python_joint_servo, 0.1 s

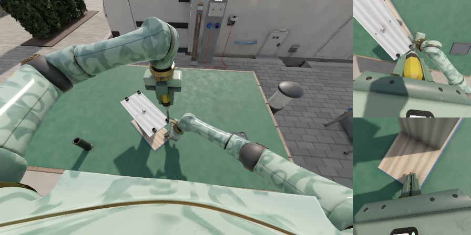R joints 40 5 -70 63 77 -57 -31, 406 96 21, 0 57 -82, 100 0 0, 2. L joints 83 25 -75 109 130 -128 128, 404 74 335, 1 0 -100, 1 -100 0, 33. Torso joints 412. Base. Head 5 57. Camera 112 7 676, 54 5 -84, 9 -100 0
right.servo_j([0.697, 0.080, -1.225, 1.103, 1.344, -1.003, -0.546])
right.gripper.move(0.002)
left.servo_j([1.453, 0.444, -1.316, 1.904, 2.266, -2.237, 2.233])
left.gripper.move(0.033)
torso.move(0.412)
base.move(0.000, 0.000, 0.000)
head.move(0.094, 0.991)

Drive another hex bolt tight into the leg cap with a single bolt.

right.servo_j([0.696, 0.077, -1.225, 1.096, 1.342, -1.001, -0.548])
right.gripper.move(0.000)
left.servo_j([1.453, 0.443, -1.319, 1.909, 2.265, -2.234, 2.238])
left.gripper.move(0.000)
